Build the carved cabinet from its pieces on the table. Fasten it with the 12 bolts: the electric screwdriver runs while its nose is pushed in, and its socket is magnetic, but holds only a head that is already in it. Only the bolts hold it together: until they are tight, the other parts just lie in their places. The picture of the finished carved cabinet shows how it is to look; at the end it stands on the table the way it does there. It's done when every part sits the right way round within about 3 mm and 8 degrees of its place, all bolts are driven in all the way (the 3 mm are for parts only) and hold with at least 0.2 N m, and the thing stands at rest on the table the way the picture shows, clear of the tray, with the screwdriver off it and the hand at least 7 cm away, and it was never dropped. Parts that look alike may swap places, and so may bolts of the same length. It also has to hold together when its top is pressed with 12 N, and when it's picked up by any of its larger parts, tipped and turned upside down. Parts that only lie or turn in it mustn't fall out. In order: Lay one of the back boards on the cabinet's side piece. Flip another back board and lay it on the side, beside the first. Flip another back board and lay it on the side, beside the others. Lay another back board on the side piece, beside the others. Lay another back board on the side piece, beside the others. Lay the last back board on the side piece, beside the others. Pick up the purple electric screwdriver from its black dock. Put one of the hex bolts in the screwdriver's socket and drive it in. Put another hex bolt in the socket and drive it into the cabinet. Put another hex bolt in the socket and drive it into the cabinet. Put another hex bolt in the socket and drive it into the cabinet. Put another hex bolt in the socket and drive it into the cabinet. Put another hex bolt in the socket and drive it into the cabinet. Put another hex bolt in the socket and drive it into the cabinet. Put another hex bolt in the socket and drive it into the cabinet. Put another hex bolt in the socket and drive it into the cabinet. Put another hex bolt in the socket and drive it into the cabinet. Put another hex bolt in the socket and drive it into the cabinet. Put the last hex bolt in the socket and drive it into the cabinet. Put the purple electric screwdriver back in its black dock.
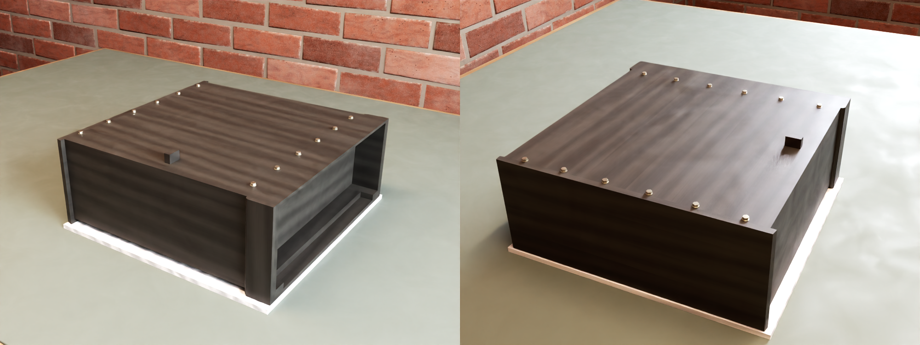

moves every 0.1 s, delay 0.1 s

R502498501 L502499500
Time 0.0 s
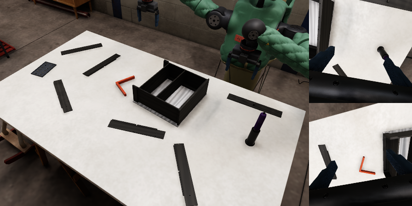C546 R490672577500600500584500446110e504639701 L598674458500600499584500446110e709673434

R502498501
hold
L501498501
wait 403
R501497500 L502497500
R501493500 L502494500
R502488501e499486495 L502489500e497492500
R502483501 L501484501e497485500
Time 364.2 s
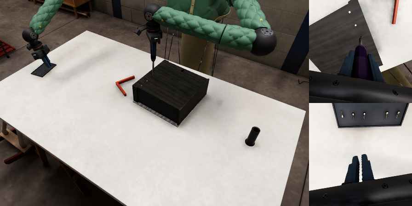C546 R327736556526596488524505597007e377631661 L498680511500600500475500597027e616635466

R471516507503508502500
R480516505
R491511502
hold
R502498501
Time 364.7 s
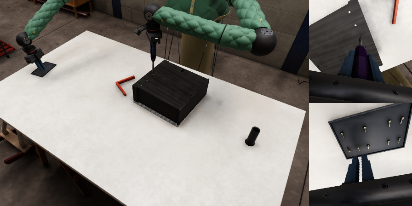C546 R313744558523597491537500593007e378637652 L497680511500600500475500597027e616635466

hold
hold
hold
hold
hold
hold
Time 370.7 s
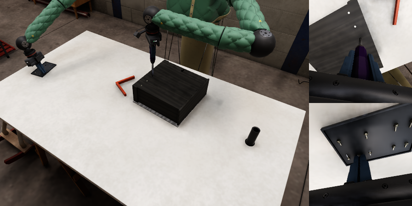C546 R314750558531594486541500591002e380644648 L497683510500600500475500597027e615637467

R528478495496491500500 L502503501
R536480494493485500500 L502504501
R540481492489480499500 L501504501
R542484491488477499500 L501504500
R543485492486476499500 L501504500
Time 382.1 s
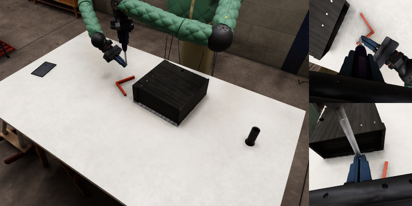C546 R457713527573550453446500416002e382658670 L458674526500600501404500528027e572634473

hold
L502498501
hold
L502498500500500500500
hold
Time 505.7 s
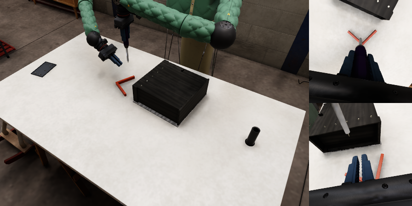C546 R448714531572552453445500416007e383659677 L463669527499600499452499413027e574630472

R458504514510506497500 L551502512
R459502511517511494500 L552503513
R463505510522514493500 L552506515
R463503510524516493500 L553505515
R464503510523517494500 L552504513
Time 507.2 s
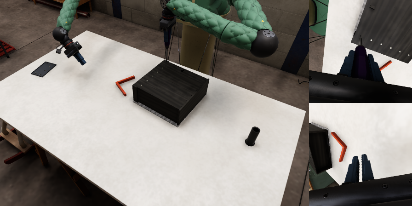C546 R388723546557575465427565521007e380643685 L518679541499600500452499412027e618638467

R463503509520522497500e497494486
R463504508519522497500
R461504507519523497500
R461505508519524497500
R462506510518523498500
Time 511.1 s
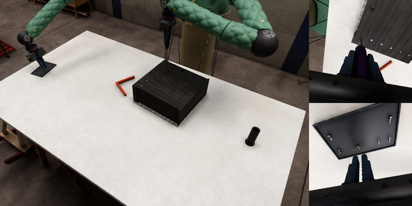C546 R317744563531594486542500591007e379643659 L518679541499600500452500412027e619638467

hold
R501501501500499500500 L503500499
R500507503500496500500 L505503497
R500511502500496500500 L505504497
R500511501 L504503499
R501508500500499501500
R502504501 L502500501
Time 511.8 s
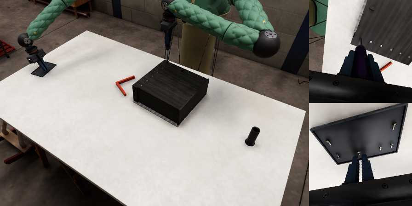C546 R316748563532594487538500593007e379646656 L519681540499600500452500413027e621639467

R502500501
R502499501
R502499501500500500500
hold
hold
hold
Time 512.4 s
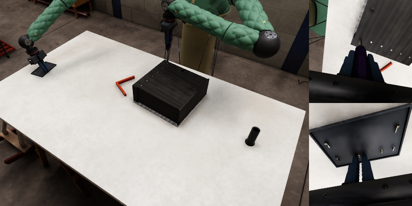C546 R316750563531594487537500593007e380646656 L519682540499600500452500412027e621639467

L501498500
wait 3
R502499500500500500492
L502501501
L502503502
R501499501 L502502502
L502500501
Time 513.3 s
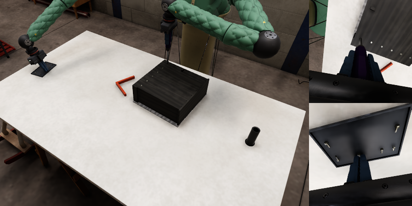C546 R316750563531594487537500593002e380646656 L519683540499600500452500412027e621640467

hold
L502499500
hold
hold
hold
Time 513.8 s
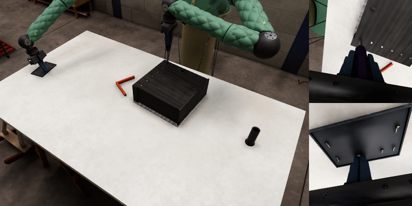C546 R316750563531594487537500593002e380646655 L520683540499600500452500412027e622640468

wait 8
R502499501
R507494500 L501500500
R513486498 L501502500
R522480496498496500500 L502503501
R530478493495491500500 L502503500
R537480491491486500500 L502505500
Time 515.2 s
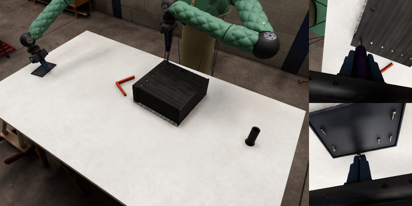C546 R322745562531594487534502594002e379644660 L519684540499600500452500413027e622641468

R541482490487481500500 L501505500
R544484490485478500500 L501505500
R546483490484477500500 L500505500
R548483489484476501500 L501505500
R548484489483476502500e501500512
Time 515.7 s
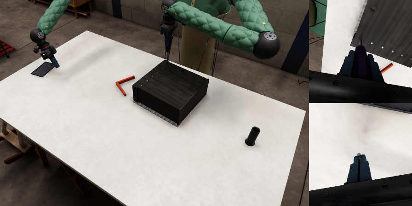C546 R343737557537590477499525597002e378641673 L519685540500600501452501412027e622641468

R548487489483477503500
R548488488483477503500
R546489489483478503500
R545488488482478504500
R545487489481479505500
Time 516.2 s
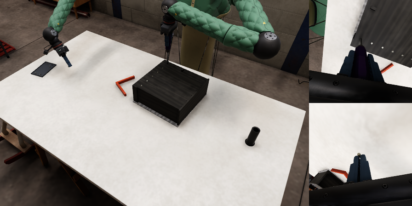C546 R367731551542584467460550577002e379640682 L519685540500600501452501412027e622641468

R548487489481479505500 L502505500
R548489489481479506500 L502505500
R545490488481480506500e501507498 L502505501
R546490487481480507500
R547489486481480508500
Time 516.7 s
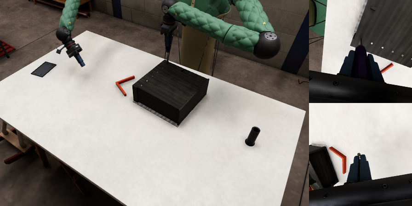C546 R390726544548577457432563537002e380642687 L519685540499600501452500412027e622641468

R549489486480481508500
R551487487479481508500
R548488489480482509500 L502505500
R548489490480483510500
R548490490479483510500e501511492
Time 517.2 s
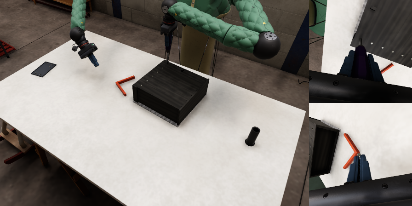C546 R414721538552568448417556490002e381646687 L519685540499600501452500412027e622641468

R547488489479484510500 L501505501
R545488488479484510500
R546488488479484511500
R544488489479486511500
R542487489480487511500
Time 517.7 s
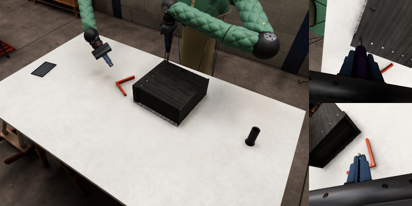C546 R437716532556558441418528450002e382652684 L519685540500600501452500412027e621642468

R540489490482489510500
R536492491486491508500e501511484
R529495493491494506500
R524496494495497503500 L502505501
R516497496497499502500
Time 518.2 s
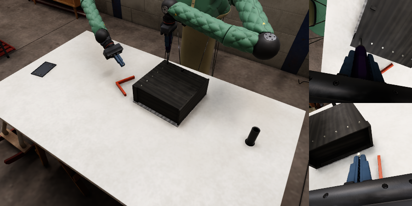C546 R455713527558551436425502434002e382657679 L519686540500600501452500412027e621642468

R507498499
hold
L501505501
hold
hold
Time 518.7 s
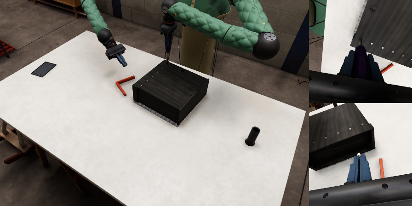C546 R457712526558550435425500433002e382657677 L519686540500600500452500412027e621642468

hold
hold
hold
hold
hold
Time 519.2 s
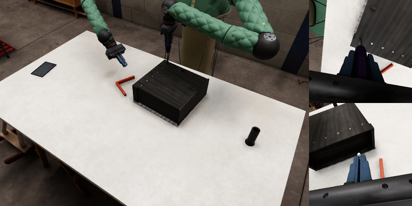C546 R457712526558550435425500433002e382657677 L519686540500600500452500412027e621642468

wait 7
L502504501
L502498501
L501491501
L498485500
L492480498
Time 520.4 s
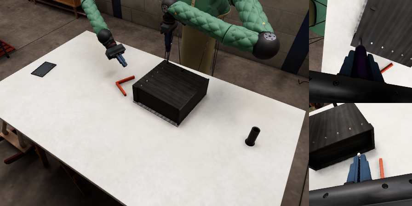C546 R457713526558550435425500433002e382657677 L519684540500600500452500412027e621641468

L479476494
L467474491
L458477487
L455480485
L452483485e461490501
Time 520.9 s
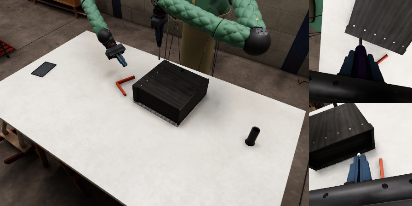C546 R457712526558550435425500433002e382657677 L504673535500600501452500413027e609635467

L451486486
L449488486
L448490486
L450492487499500501500
L450493487
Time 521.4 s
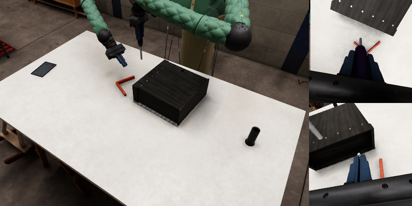C546 R457712526558550435425500433002e382657677 L477668528500600501452501413027e589631468

L454496488
L460500489
L473506493e477502508
L484509497
L495507500
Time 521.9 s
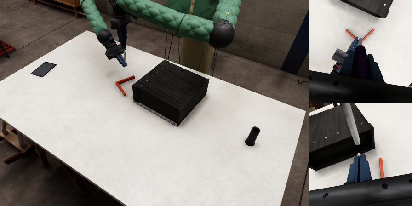C546 R457712526558550435425500433002e382657677 L457668523500600500452500413027e572630473

L501503501
hold
hold
hold
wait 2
R502498500
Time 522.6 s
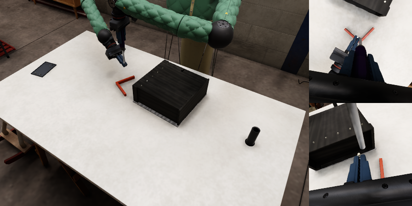C546 R457712526558550435425500433002e382656677 L456670523499600500451500413027e571630473

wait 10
L503499503
L505502507
L506504507
L505504505
L504503503
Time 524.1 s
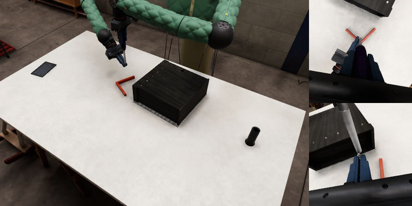C546 R457712526558550435425500433002e382656677 L457672525499600500452499413027e571631473

hold
L501500501
L501500501
hold
hold
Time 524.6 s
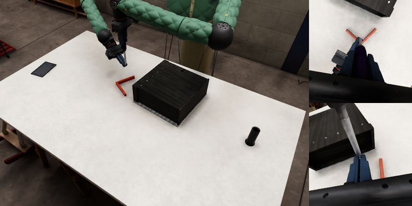C546 R457712526558550435425500433002e382656677 L458673526499600500452500413027e572632473

L502498500
hold
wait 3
L502498501500505500500
L502498501500515500500
L502498500500523500500
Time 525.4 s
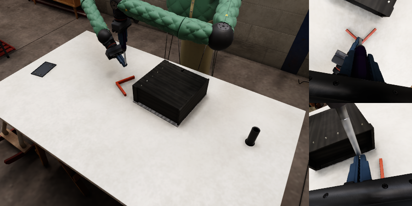C546 R457712526558550435425500433002e382656677 L458674525499600500450500414027e572632473

L501499500500527499500
L501499501500529499500
L501499501500530500500
L502498501500530500500e498498500
L502498501500528500500
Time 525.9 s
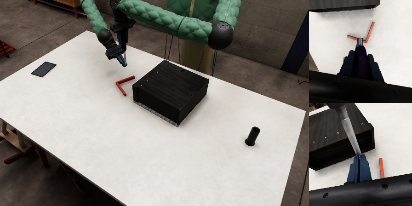C546 R457713526557550436425500433002e382656677 L457674525500600500416500446027e572632473

L502499501500529500500
L501499501500530500500
L502499501501528500500
L502499500500526500500e497499501
L502498500501520500500
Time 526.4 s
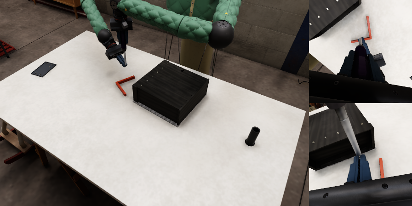C546 R457713526557550436425500433002e382656677 L457674526500600500400500494027e572630473

hold
hold
L502498501500500500500
hold
hold
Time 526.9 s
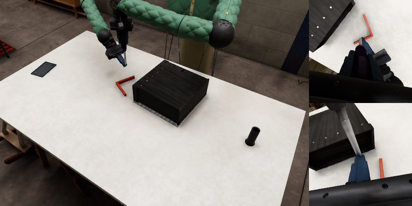C546 R457712526557550435425500433000e382656677 L458674525500600500401500512027e572629473

hold
L502498501500500500500
R502498500500500500514
R502498500500500500509
hold
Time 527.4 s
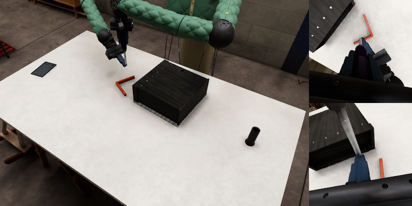C546 R457712526558550435425500433001e382656677 L458674525500600500401500512027e572629473

L501497500
hold
hold
hold
hold
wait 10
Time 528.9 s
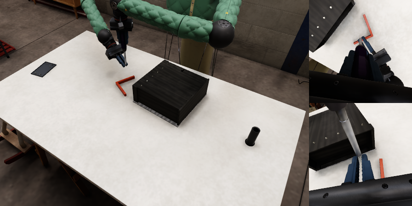C546 R457712526558550435425500433008e382656677 L458674525500600501401500512027e572630473

hold
hold
hold
hold
hold
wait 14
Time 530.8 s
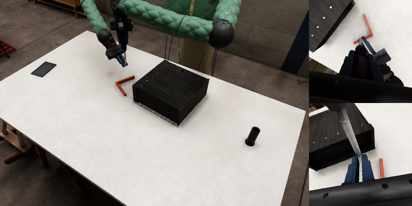C546 R457712526558550435425500433008e382656677 L458674525500600501401500512027e572630473

hold
hold
hold
hold
hold
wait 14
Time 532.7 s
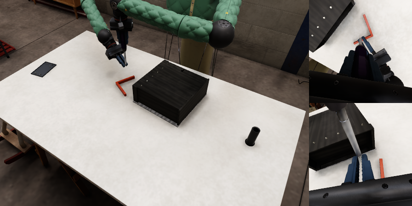C546 R457712526558550435425500433008e382656677 L458674525500600501401500512027e572630473

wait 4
R498500504 L503493500
R492502511 L505485499
R484502516 L515481497
R476501517 L530485496
R469502516502501499500 L545492493
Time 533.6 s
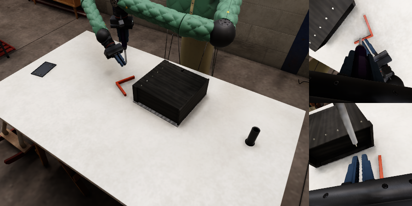C546 R453713530558550435425500433008e383656681 L460670525500600501401500512027e574628472

R462504516505503497500 L553497491e546501490
R459505516510506494500 L556500489
R457506515516510491500 L558502488
R459508514520513488500 L559504488
R461506513522515488500 L558501489
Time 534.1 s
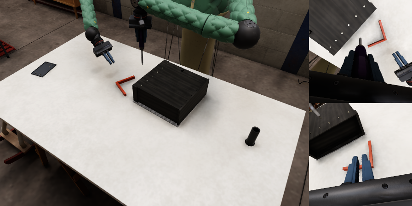C546 R434716538557554438421515441008e383651692 L485669520499600500401499512027e599628467

R461506514522515488500 L558501488
R460504513522516489500 L558501488e559500502
R461504513522517489500e496491496 L556501488
R460504512522518489500 L556502488
R460504512521518490500 L555502488
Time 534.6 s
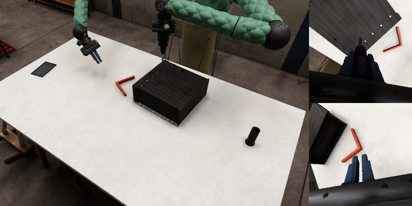C546 R413720545554564445416550476008e382645695 L514671514499600500401499512027e630628467

R460506513521518491500 L555504490
R460505514521518491500 L554504490e559498517
R460505516521519492500 L555505490
R461506516520520492500 L556505489
R461508514520520493500 L557505490
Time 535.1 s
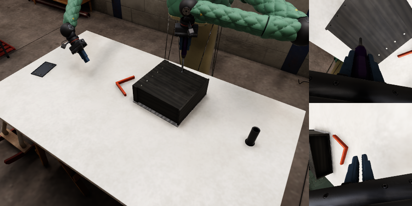C546 R392723552549574454427564525008e381639696 L541673508499600500401499512027e663628475

R460507514520521493500 L556504489
R461505513519521494500 L551506490
R462504513519521495500 L542509491
R463505511519521495500 L531509493
R463507510518522496500 L518506496
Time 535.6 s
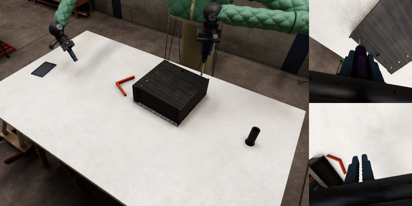C546 R372727559544582464453555569008e381638693 L567677502499600500401499512027e693626492

R461509511518523496500
R460509512518523497500 L502499500
R459508512518524497500e496499477
R460507512517524498500 Le496499497
R460505512517524499500
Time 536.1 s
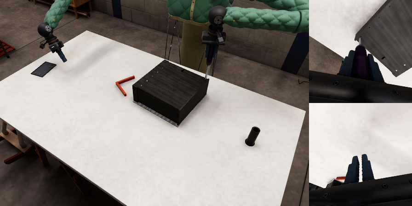C546 R351732564539589475491531595008e379637687 L572679501500600501401500512027e698626495

R461507513517524499500
R461510514516523500500
R462513514513520501500
R463514513509514501500
R470515511505508501500
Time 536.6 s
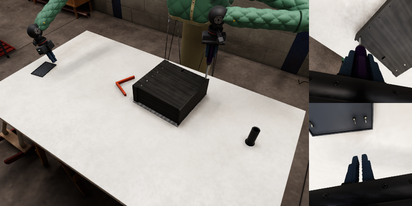C546 R330737571533593485531504595008e378638677 L572679501500600500401500512027e698625495

R479515508
R489512505
hold
hold
hold
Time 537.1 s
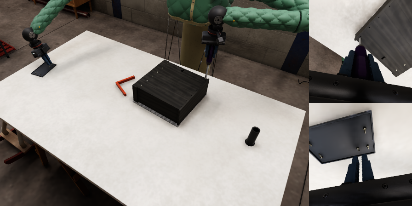C546 R320744575531594487537500593008e379642671 L572679501500600501401500512027e698625495

hold
hold
hold
hold
hold
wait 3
